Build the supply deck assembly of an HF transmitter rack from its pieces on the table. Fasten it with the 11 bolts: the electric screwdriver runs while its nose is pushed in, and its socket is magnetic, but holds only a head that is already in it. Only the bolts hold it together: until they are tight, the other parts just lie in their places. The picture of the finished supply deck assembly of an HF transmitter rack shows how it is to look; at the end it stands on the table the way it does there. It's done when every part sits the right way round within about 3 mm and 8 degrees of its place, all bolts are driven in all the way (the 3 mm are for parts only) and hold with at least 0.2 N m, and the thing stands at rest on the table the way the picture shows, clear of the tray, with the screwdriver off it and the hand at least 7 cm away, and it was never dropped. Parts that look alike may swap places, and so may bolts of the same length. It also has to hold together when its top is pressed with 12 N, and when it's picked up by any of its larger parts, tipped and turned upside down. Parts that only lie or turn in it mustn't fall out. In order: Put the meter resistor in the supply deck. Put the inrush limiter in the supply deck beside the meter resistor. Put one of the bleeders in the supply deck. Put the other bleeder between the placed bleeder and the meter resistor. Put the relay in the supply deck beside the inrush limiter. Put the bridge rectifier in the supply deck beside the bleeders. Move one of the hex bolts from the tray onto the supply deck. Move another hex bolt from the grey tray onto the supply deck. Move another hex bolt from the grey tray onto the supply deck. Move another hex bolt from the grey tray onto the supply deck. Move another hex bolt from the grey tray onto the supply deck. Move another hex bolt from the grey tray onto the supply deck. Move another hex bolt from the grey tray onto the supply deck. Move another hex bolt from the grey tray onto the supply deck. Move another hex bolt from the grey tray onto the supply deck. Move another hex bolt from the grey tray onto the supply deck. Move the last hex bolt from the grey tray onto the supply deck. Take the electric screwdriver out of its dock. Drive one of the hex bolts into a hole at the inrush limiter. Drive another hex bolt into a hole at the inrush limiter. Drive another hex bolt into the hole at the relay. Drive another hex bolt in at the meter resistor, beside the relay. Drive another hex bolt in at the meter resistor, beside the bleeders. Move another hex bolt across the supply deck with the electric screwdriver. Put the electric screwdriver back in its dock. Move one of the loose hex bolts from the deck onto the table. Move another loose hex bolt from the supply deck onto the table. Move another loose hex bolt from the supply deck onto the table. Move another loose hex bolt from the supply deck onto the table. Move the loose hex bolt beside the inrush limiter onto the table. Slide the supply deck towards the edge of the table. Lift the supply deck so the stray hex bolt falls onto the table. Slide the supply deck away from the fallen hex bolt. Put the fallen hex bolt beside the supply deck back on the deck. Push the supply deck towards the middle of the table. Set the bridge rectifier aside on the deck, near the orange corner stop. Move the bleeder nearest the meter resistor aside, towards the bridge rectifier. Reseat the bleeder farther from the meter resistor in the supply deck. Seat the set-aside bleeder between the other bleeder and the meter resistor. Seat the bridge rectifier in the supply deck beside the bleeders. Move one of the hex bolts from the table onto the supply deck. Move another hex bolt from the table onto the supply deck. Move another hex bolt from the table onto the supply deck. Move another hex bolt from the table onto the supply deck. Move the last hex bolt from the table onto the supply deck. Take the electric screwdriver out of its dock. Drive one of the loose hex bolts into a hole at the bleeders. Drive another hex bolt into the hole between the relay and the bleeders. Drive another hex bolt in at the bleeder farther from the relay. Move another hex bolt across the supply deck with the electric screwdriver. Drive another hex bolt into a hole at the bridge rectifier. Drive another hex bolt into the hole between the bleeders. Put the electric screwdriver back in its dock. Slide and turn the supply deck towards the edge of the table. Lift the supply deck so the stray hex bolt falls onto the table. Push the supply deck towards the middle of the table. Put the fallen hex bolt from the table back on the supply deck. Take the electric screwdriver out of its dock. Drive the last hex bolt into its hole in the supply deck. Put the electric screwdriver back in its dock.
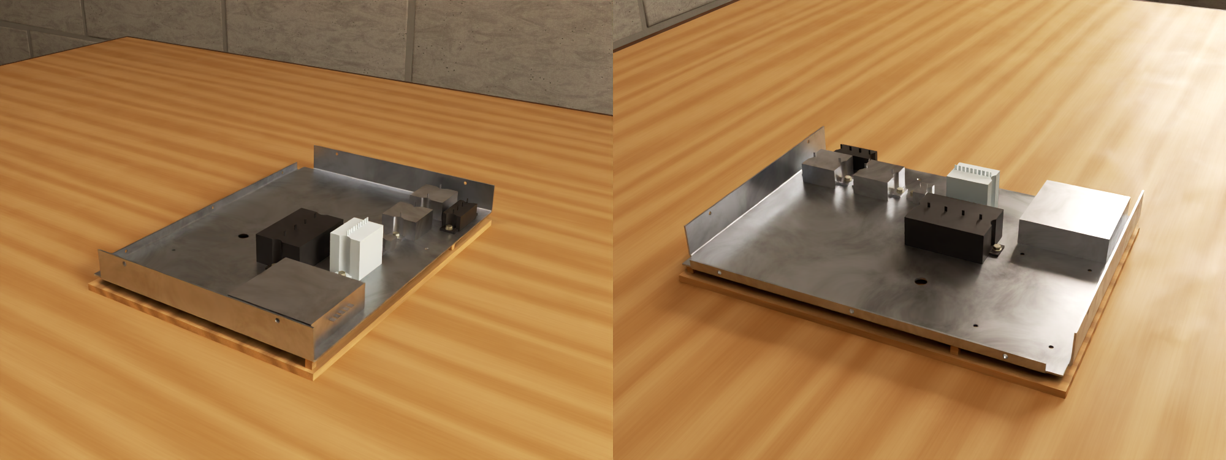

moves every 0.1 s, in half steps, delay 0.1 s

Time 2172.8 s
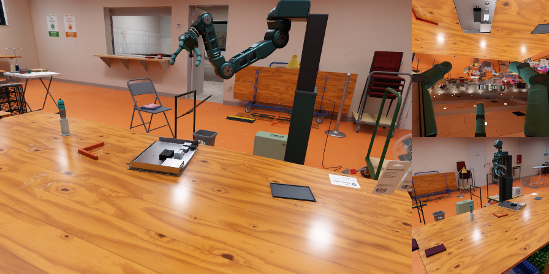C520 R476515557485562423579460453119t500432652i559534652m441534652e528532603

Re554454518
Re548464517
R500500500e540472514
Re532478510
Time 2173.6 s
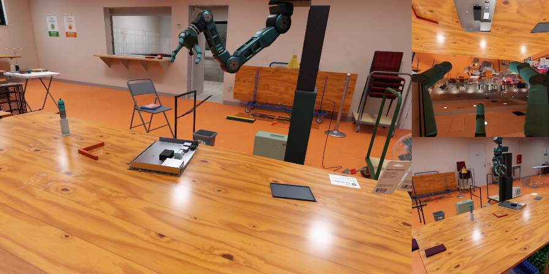C520 R476513556485562423579460453119t500432652i559534652m441534652e535524606

hold
hold
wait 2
R501498502500502500500
R498500504496506498500
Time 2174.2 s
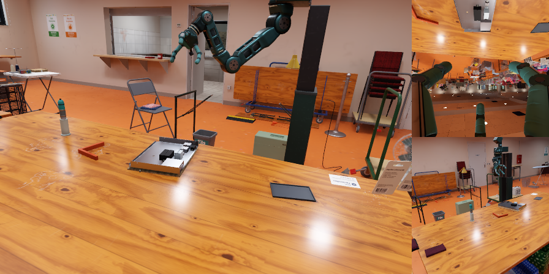C520 R476513556485562423579460453119t500432652i559534652m441534652e535524606

R496504508491514495500t500497500i503502500m497502500
R497506515481524490500t500491500i508504500m492504500
R499508524473532486500t500488500i512507500m488507500
R501510533466542484500t500490501i511506500m489506500
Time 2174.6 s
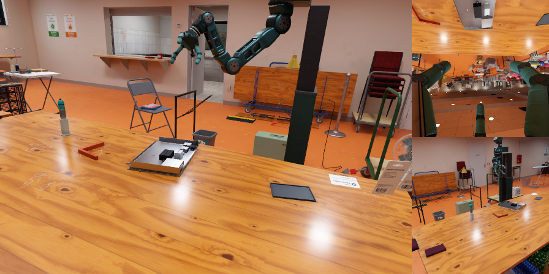C520 R475514558479557420572454449127t500428652i562536653m438536652e537527607

R501510536461548481500
R501512538458550478500t500496500
R501512536455550477500
R501514536455548477500
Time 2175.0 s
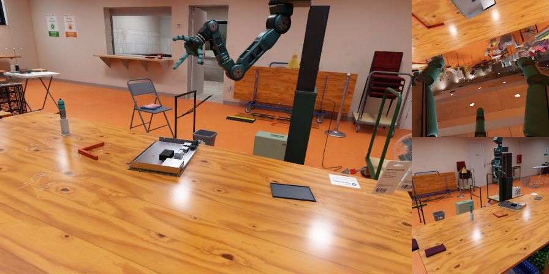C520 R475516565459538417546431445148t500417653i573542652m427542652e544535613

R503514534457548476500
R504516536455548475500
R505518535454546473500
R504520533454544470500
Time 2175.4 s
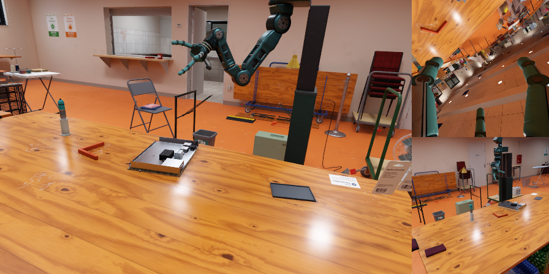C520 R475518573435522427515410460148t500416653i573542653m427542652e554543617

R503522532455544467500
R503526532456546466500
R504530533458546468500
R506532532459544466500
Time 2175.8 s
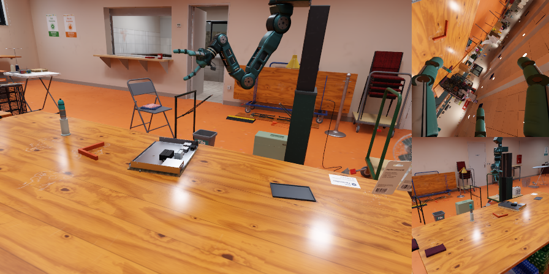C520 R476523580418517445485402492148t500416653i573542653m427542652e561547619

R506534532459544464500
R504538530461544462500
R504542530461544462500
R504542533462544461500
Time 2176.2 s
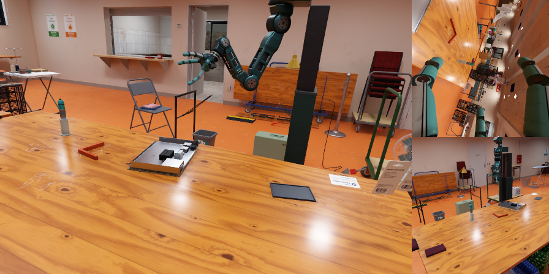C520 R477531588409527468464411529148t500416653i573542653m427542652e565549620

R505542537463546458500
R505544537465546458500
R507546533468546459500
R508544532470548457500
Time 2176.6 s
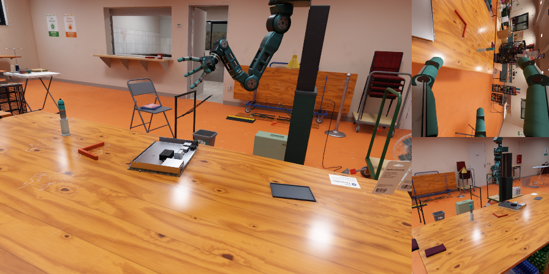C520 R478540595412547488457436564148t500416653i573542653m427542652e566549621

R510542534470548457500
R508542535470548457500
R506544539473550458500
R507542543474552459500
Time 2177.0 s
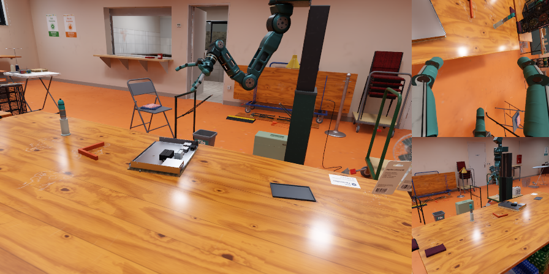C520 R480550602429571503468465588148t500416653i573542653m427542652e563548623

R507538546475552461500
R507536549476554462500
R507534552476554465500
R507538559478556467500
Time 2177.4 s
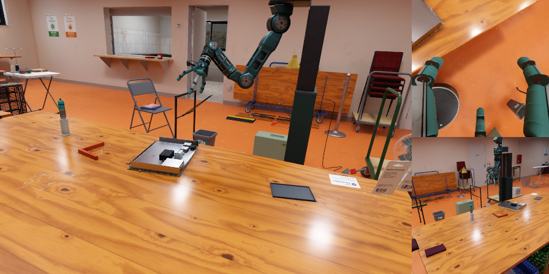C520 R482559612456589510498488599148t500416653i573542653m427542652e559547626

R510544565479558468500
R512552568480562473500
R513560569482562478500
R516568570486562483500
